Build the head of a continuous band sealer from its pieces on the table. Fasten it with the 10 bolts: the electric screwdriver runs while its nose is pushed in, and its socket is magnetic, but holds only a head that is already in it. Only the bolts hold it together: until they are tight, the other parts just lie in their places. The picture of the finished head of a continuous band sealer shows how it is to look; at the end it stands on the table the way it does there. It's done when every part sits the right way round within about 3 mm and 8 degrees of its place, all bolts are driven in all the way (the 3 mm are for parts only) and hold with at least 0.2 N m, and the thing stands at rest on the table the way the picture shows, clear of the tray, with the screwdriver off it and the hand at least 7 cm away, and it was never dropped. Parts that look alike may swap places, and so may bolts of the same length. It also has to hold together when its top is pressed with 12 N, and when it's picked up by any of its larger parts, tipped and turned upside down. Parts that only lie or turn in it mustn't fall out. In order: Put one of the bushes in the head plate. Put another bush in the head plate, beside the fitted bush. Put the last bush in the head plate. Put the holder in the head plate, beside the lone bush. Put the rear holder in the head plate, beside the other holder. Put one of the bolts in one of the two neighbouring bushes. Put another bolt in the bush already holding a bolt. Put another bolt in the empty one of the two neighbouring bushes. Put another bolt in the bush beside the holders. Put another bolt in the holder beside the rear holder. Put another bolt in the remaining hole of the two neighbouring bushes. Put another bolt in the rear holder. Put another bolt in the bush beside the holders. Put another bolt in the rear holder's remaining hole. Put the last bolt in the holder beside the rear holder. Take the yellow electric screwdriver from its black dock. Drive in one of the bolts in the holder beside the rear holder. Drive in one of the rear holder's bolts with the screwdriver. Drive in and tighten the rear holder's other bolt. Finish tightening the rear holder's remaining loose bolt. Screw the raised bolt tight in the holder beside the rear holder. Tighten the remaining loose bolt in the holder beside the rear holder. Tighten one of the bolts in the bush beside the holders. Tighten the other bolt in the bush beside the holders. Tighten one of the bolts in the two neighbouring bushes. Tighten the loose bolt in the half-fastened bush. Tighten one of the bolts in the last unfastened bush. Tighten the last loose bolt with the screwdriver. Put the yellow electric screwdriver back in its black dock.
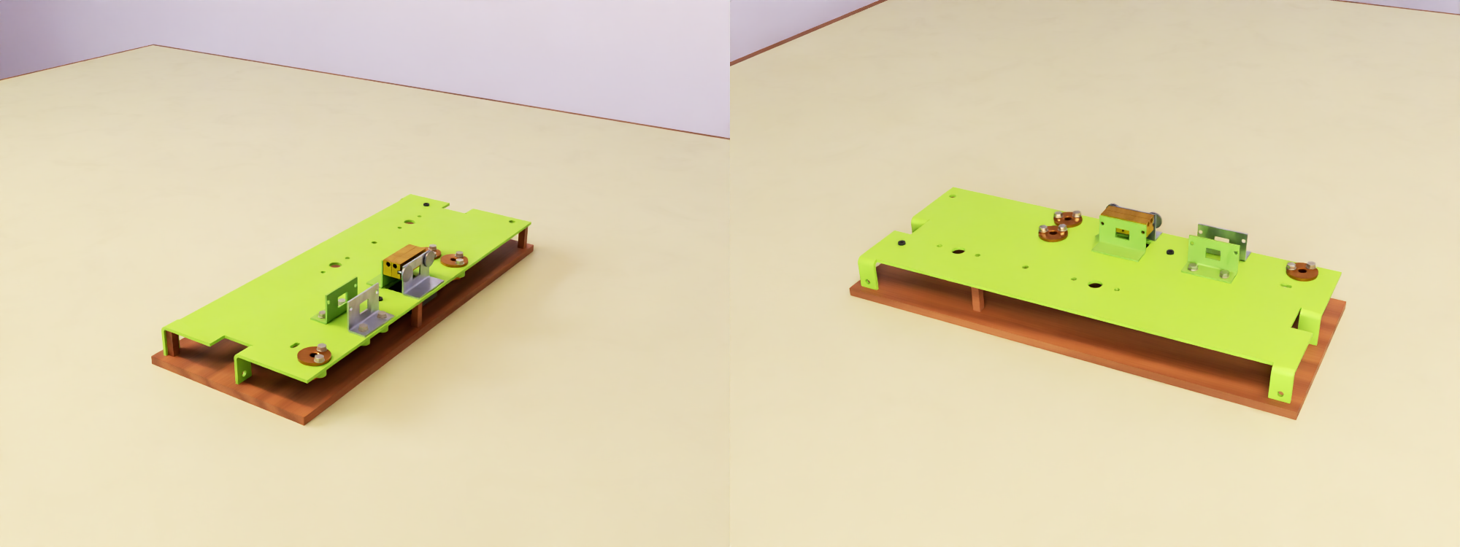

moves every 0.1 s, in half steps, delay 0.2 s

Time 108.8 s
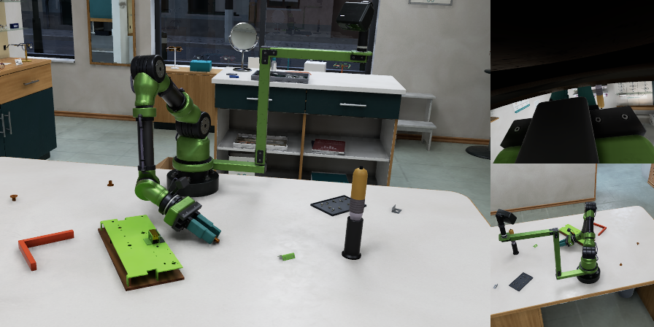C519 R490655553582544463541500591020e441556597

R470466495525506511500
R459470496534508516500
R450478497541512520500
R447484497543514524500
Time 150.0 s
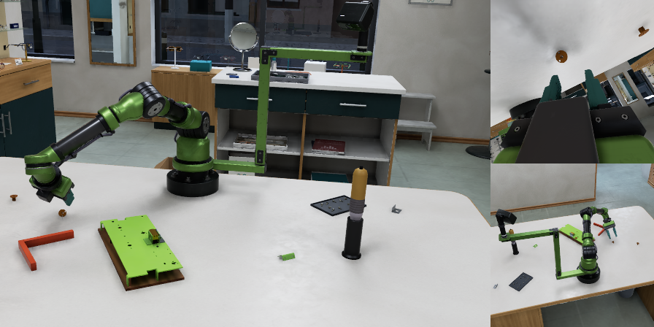C519 R381646587495567574406471520043e442574584

R500510503528482471500
R499514502518488479500
R500516500509494489500
R500514500
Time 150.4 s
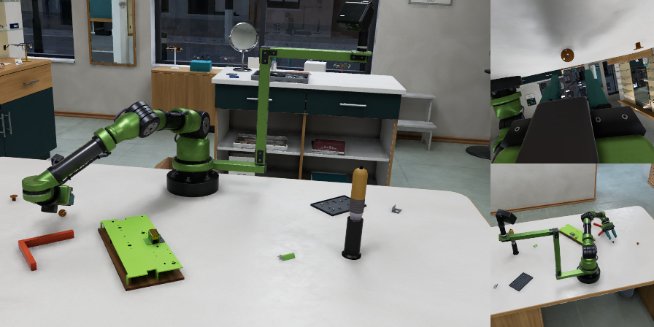C519 R381647588495546589400497496043e439586581

hold
hold
hold
hold
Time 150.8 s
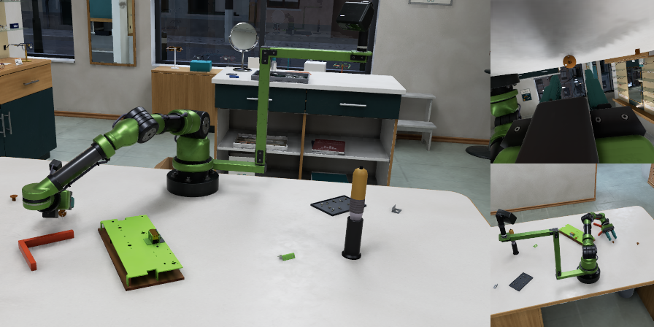C519 R381649588495544590400500494043e438590580

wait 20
R500502500
R500508500
R500514500
R500522500
R500526500
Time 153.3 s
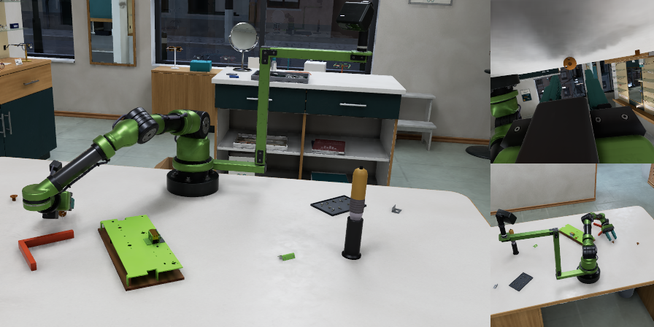C519 R381650588495544590400500494043e438590580

R499524502
R499516502
R500508500
hold
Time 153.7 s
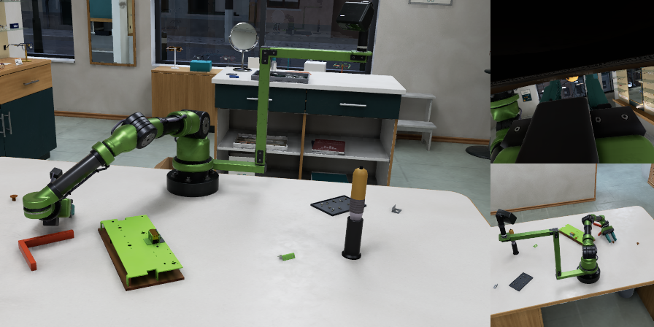C519 R381655588495544590400500494043e437593580

hold
R500500500500500500460
R500500500500500500460
R500500500500500500460
hold
R500500500500500500471
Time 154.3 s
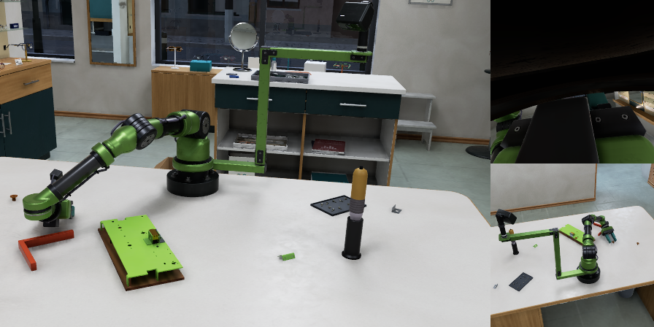C519 R381656588495544590400500494035e437594580

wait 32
R500498500
R501490498
R504482495497498497500
R517472483490494487500
